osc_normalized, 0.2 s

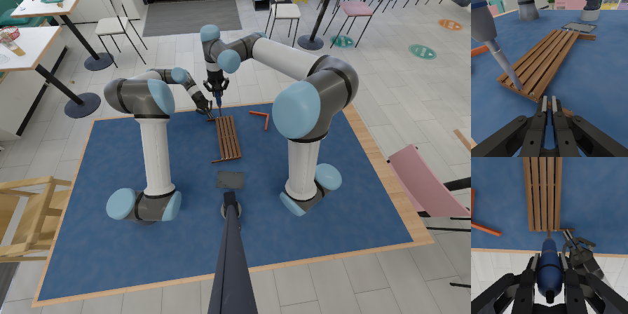R 588 0 226, 0 0 -100, -5 100 0, 30. L 602 69 42, -72 -46 -52, -49 87 -8, 5. Camera -99 -8 842, 43 -6 -90, -13 -99 0

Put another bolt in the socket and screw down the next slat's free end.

[0.000, 0.000, -0.009, 0.000, 0.000, 0.000, 1.00, 0.000, 0.000, 0.000, 0.000, 0.000, 0.000, 0.82]
